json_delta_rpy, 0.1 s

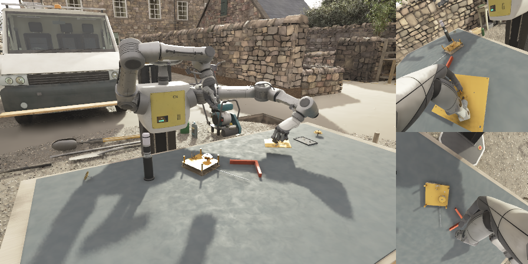R 517 88 284, 88 -3 -48, -45 27 -85, 1, tips 16 38 134, 17 64 135, 7 47 80, -11 44 71. L 592 442 58, -21 1 -98, 1 100 1, 14, tips 16 -30 122, 18 -72 124, 7 -48 72, -11 -45 63. Base. Camera 1469 -501 549, -84 43 -33, 46 89 -1

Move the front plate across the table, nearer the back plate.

{"left": {"position": {"x": -0.5, "y": -2.8, "z": 0.5}, "rotation": {"roll": 0.2, "pitch": 0.2, "yaw": -3.8}, "grip": 0.00}}
